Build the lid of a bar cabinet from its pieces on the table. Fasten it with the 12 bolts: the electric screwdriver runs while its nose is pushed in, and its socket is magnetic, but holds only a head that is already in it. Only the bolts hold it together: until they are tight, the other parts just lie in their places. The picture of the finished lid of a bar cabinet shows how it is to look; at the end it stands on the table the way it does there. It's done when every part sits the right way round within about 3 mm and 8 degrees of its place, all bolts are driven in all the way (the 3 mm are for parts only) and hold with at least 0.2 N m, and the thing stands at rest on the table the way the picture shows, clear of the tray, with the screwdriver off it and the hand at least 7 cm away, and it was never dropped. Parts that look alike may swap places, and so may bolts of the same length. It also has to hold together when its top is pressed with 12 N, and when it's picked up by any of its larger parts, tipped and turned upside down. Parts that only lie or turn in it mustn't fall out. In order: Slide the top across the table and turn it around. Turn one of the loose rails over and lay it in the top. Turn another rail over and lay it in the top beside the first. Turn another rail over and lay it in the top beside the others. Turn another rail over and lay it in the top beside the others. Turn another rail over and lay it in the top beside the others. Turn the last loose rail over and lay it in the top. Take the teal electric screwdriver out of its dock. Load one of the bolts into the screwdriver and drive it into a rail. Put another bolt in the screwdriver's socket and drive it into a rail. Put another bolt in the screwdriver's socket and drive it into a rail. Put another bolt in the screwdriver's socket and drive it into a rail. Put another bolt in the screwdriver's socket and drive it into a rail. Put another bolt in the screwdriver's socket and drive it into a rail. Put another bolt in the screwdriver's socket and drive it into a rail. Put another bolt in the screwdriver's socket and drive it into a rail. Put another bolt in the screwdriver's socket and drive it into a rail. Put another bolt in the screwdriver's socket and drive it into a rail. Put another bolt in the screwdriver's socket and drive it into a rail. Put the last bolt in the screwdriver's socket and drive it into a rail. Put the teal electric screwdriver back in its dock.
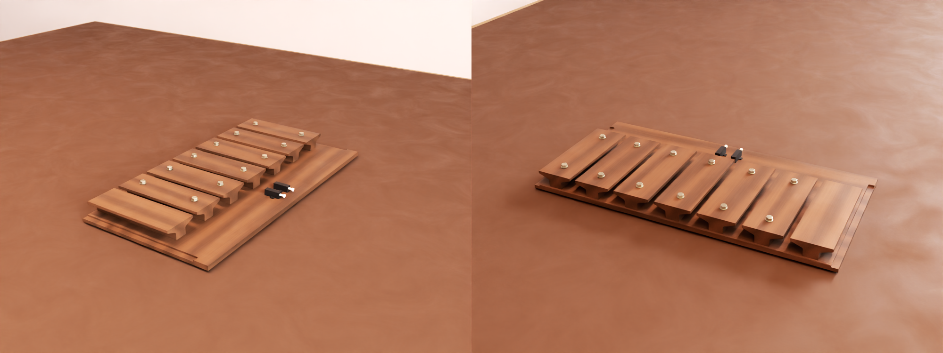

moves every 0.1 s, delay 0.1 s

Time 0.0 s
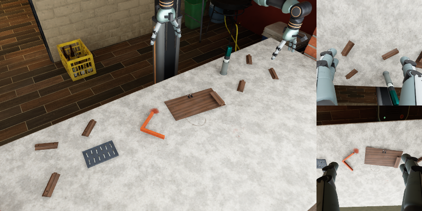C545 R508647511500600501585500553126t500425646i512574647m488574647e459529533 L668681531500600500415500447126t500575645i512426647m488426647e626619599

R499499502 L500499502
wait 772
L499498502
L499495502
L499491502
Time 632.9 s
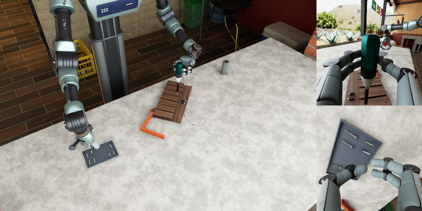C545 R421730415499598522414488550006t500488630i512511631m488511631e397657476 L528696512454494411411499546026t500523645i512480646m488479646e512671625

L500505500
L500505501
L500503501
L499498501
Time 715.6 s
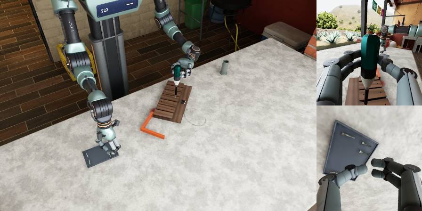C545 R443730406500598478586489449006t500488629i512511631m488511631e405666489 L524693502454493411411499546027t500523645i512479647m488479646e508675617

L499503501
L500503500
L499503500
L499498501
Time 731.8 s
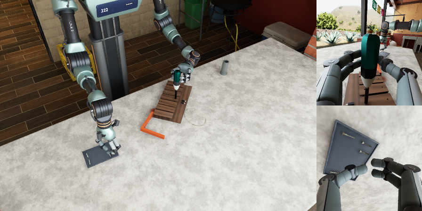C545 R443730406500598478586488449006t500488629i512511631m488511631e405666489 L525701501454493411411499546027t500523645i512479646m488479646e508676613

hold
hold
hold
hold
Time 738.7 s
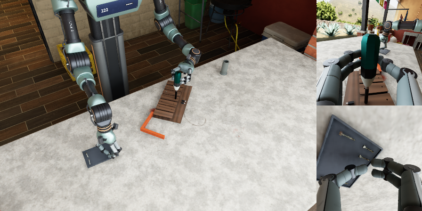C545 R443739406504597478591487460006t500488629i512511631m488511631e405666488 L525700496454507411411491545027t500523645i512479647m488478646e508676611

R501506501 L501500477518500501500
L502501478518500501500
R499500500 L501501482516500501500
L500499489510500500500
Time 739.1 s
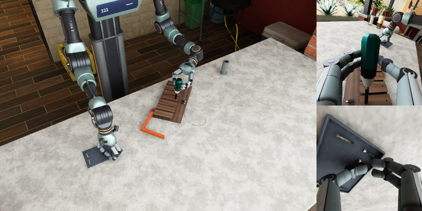C545 R444740406504597477591487460006t500488629i512511630m488511631e406666488 L526702487454529416411478541027t500523645i512479647m488478646e509678602

L499495495504500500500
L498493500
L498490502
L498489502
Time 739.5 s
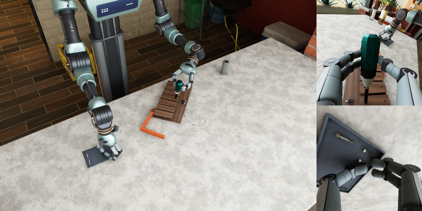C545 R444740406504597477591487460006t500488629i512511630m488511631e406666488 L526700485454532417411477540027t500523645i512479647m488478646e509678601

L499488501
hold
L499496501
hold
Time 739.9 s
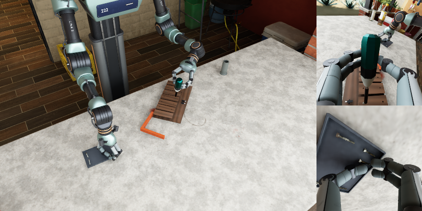C545 R444740406504597477591487460006t500488629i512511630m488511631e406666488 L525697486454532417411477540027t500523645i512479647m488478646e510677601

hold
Ri500501501
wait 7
Ri500501502
R499500501
R498500502
R497500503
R497501502i500501501
hold
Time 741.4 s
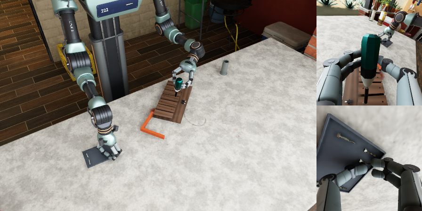C545 R443740406504597477591487460006t500488629i512511631m488511631e405666489 L525697486454532417411477540027t500523645i512479647m488478646e509678601

hold
Ri500501500
hold
Rt500505500i500494500m500495500
Ri500495500
Ri500495500m500495500
Ri500499500m500498500
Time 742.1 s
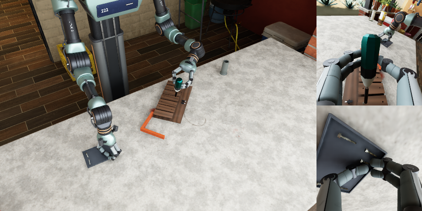C545 R443741406504597477591487460000t500492629i512507631m488508631e405666489 L525697486454532417411477540027t500523645i512479647m488478646e509678601

Rt500501499i500498499m500498499
Rt500503498i500497499m500498498
R499500501t500504497i500496498m500497498
hold
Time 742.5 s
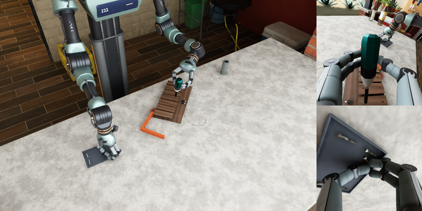C545 R443741406504597477591487460000t500493629i512507630m488505630e405666489 L525697486454532417411477540027t500523645i512479647m488478646e509678601

Ri500495498m500497499
Rm500498499
hold
hold
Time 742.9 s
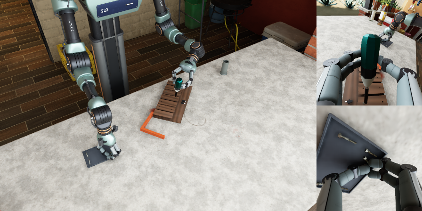C545 R443741406504597477591487460000t500493629i512507630m488503629e405666489 L525697486454532417411477540027t500523645i512479647m488478646e509678601

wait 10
Rt500502499i500497499
R499498501t500501500i500499500m500499500
Rt500499500i500501500m500501500
Rt500497500i500503500m500503500
R500493501t500496500i500504500m500504500
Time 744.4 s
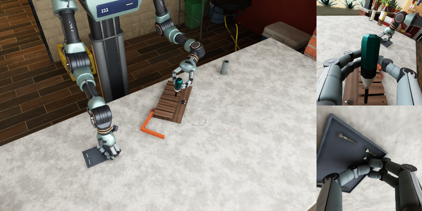C545 R443741406503597477591487460000t500492629i512507630m488504629e405666489 L525697485454532417411477540027t500523645i512479647m488478646e509678601

R500484501m500506500
R501477500501500500500t500498500m500505501
R501474499
R501478499t500499500m500502501
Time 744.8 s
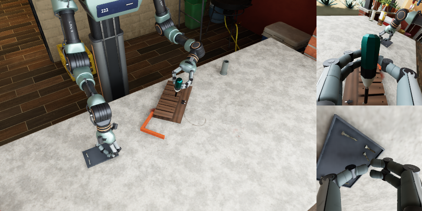C545 R443734406503597478591488460004t500489629i512511630m488509629e404666489 L525697486454532417411477540027t500523645i512479647m488478646e509678601

R500488501
R499496501m500501501
hold
R499499500500500501500
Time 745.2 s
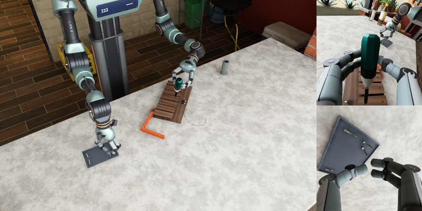C545 R443730406503598478591488460006t500488629i512511630m488510630e404666489 L525697486454532417411477540027t500523645i512479647m488478646e509678601

R500499501
R500499501500500500500
hold
R499499501
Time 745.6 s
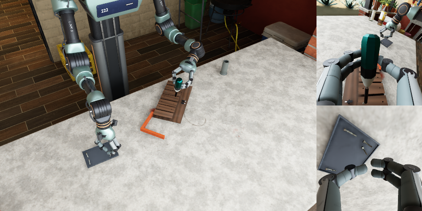C545 R443730406503598478591489460006t500488629i512511630m488511631e404666489 L525697486454532417411477540027t500523645i512479647m488478646e509678601

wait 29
Lm500522491
hold
hold
hold
hold
hold
hold
R499501502501504500500
R499504503502509499500
R499509504503520499500
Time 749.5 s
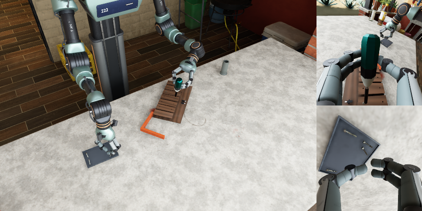C545 R443731406502598480588489454006t500488629i512511630m488511631e405666488 L525697486454532417411477540027t500523645i512479647m488478646e509678601

R499513505504529499500
R499516506503524500500
R498518506502515500500
R498514504
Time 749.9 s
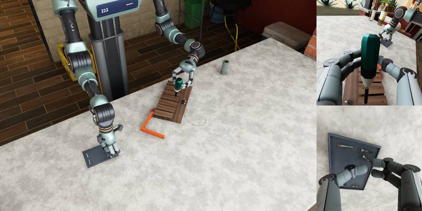C545 R443738408497599484569491428006t500488629i512511630m488511631e408664487 L525697485454532417411477540027t500523645i512479647m488478646e509678601

R499507501
R499502501
R499500501
hold
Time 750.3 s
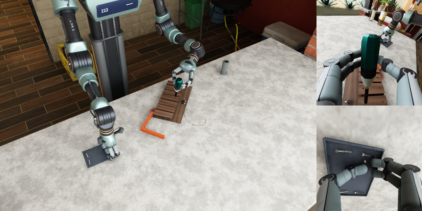C545 R442741408497599485568491428006t500488629i512511630m488511631e409664486 L525697486454532417411477540027t500523645i512479647m488478646e509678601

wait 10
R499499501
R498500501
R498501501
hold
R499501502
hold
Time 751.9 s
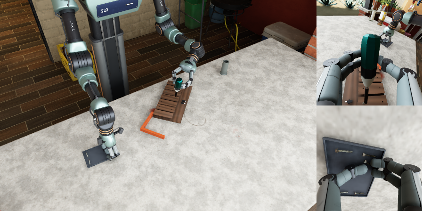C545 R442741408497599484568491428006t500488629i512510630m488511631e409664486 L525697486454532417411477540027t500523645i512479647m488478646e509677601

R499500501i500501501
R499500501t500500501i500500501m500499500
Rt500504501i500496501m500495500
hold
Rt500505500i500495500m500495500
Rt500499500i500500501m500499500
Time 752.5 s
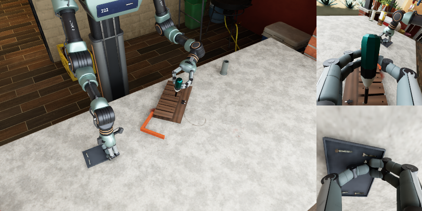C545 R442741408497599484568491428000t500492630i512507630m488506631e409664486 L525697486454532417411477540027t500523645i512479647m488478646e509678601

Rt500501499i500499500m500498499
Rt500503498i500497499m500497498
Rt500505497m500496497
Ri500497499
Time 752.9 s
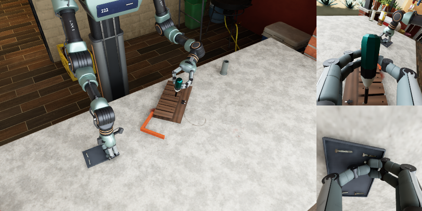C545 R442741408497599485568491428000t500494628i512505629m488504629e409664486 L525697486454532417411477540027t500523645i512479647m488478646e509678601

Rt500502499i500499500m500498500
Rm500499500
hold
hold
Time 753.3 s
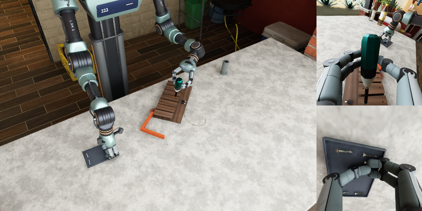C545 R442741408497599485568491428000t500494628i512504629m488504630e409664486 L525697486454532417411477540027t500523645i512479647m488478646e509678601

Lt500474488
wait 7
R499498501
R500494501 L499497501
R501488502500501499500 L499495501
R505477507501504496500 L499491500
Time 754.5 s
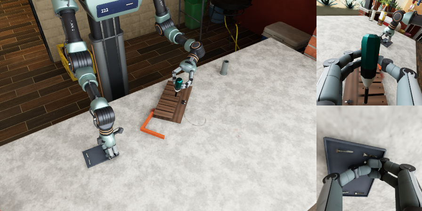C545 R442741408497599485568491428000t500494628i512504629m488504630e408664486 L525697485454532417411477540027t500523645i512479647m488478646e509678601

R510470514502509492500 L498488499499500501500
R519471525505516484500 L497485497497501502500
R526476534509523477500 L495484494495502503500
R527483536513526474500 L493483491493503505500
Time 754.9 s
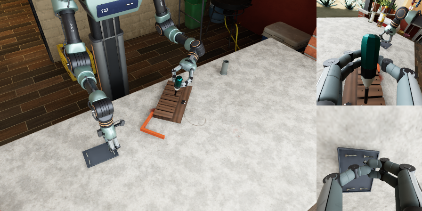C545 R449729416511599489553485417000t500494628i512504630m488504630e402669493 L525692484453529417412476542027t500523645i512479647m488478646e510678600

R526487534516528474500 L492483488491504507500
R524489533519528474500 L492482487488506509500
R522489532522526475500 L493480486487506510500
R522489531524525475500 L493479487486506510500
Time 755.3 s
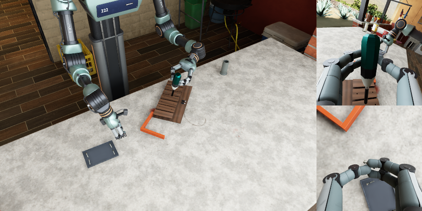C545 R460724430544590500512494401000t500494628i512504630m488504630e393673500 L521685479445511417418473551027t500523645i512479647m488478646e510677592

R522488531526524476500 L492479488486506510500
R522487532529522477500 L491479488486506510500
R524486534532520478500 L490479487486506510500
R527488534532517480500 L489479487487506509500
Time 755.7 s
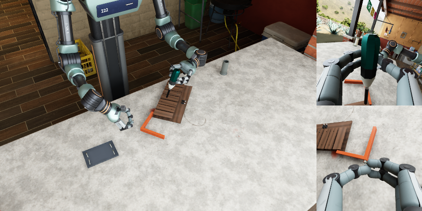C545 R470719443572568512484533407000t500495628i512504629m488504630e387675506 L518676473438486423427474563027t500523645i512479647m488478646e510676583

R529491535530514483500t500502499i500499499m500498499 L488479486488506509500
R529493531524509487500i500498499 L487480485489506508500
R527496525517505491500t500503499m500497499 L486485485491505507500
R521501516509503495500t500503498 L486493487494503505500
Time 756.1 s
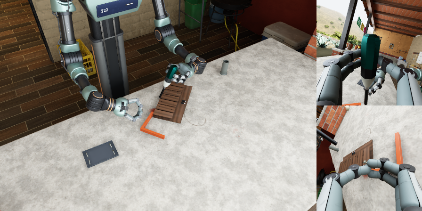C545 R481715455586547519480567428000t500495628i512504629m488504630e390677512 L514669468435468431435476572027t500523645i512479647m488478646e509675574

R513504508i500498499 L487502490497501503500
R505502503t500503498i500497499 L490506495
L493506499
L496504501
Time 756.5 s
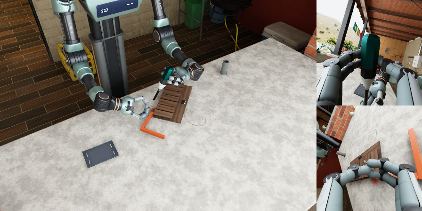C545 R488716459589541520481573435000t500495628i512504629m488503630e394678514 L508669463435461435438477575027t500523645i512479647m488478646e506673568

L498503501
hold
hold
hold
